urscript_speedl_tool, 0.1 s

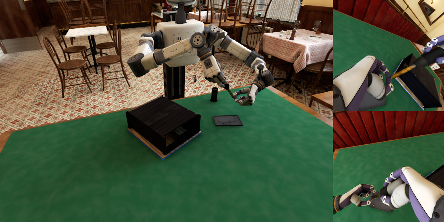R 259 406 861, 61 77 18, -10 29 -95, 25, tips 15 24 124, 24 61 125, 6 65 126, -10 43 56, -22 42 51. L 329 527 887, -94 33 7, 1 -19 98, 0, tips 18 -39 106, 19 -51 108, 6 -44 65, -10 -42 58, -22 -41 52. Base. Camera 1441, -2 55 83, 100 4 0

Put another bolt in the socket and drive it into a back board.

speedl(in_tool([0.000, 0.000, 0.000, 0.00, 0.00, 0.00]), a=5) # right
rq_move(229) # right
set_thumb([0.000, 0.000, 0.000]) # right
set_index([0.000, 0.000, 0.000]) # right
set_middle([0.000, 0.000, 0.000]) # right
set_ring([0.000, 0.000, 0.000]) # right
set_little([0.000, 0.000, 0.000]) # right
speedl(in_tool([-0.011, 0.008, 0.003, 0.00, 0.00, 0.00]), a=5) # left
rq_move(255) # left
set_thumb([0.000, 0.009, 0.012]) # left
set_index([0.000, 0.000, 0.000]) # left
set_middle([0.000, 0.000, 0.011]) # left
set_ring([0.000, 0.000, 0.000]) # left
set_little([0.000, 0.000, 0.000]) # left
set_base([0.000, 0.000, 0.00])
